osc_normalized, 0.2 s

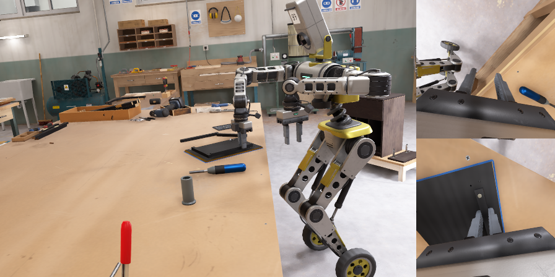R 455 24 27, 0 0 -100, -28 96 0, 14. L 351 354 121, -1 0 -100, 99 12 -1, 42. Base. Camera 940 1620 521, -19 -95 -26, -97 22 -8

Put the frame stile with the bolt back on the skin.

[0.002, 0.002, -0.005, 0.000, 0.000, 0.000, 1.00, 0.000, 0.000, 0.000, 0.000, 0.000, 0.000, 0.24, 0.000, 0.000, 0.000]
